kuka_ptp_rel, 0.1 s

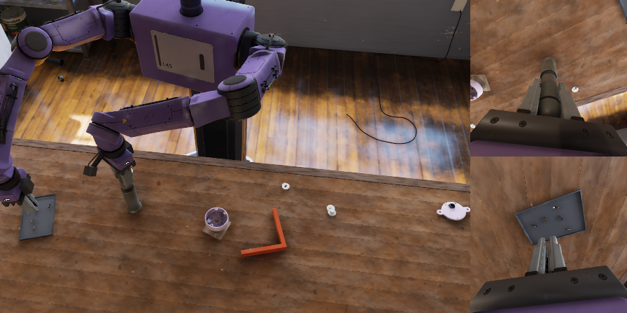R joints 107 25 38 56 -20 -77 -80, 636 -275 841, -3 12 -99, -92 -39 -2, 8. L joints 109 8 69 83 -41 -91 -105, 493 -32 922, -1 0 -100, -35 -94 0, 31. Torso joints 700. Base. Camera 1048 521 1923, -58 -22 -79, -36 93 0

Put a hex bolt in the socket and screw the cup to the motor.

R: PTP_REL {A1 -1.68, A2 -0.47, A3 0.16, A4 -1.81, A5 0.79, A6 0.28, A7 0.21}
R: GRIP(8.9)
L: GRIP(1.1)
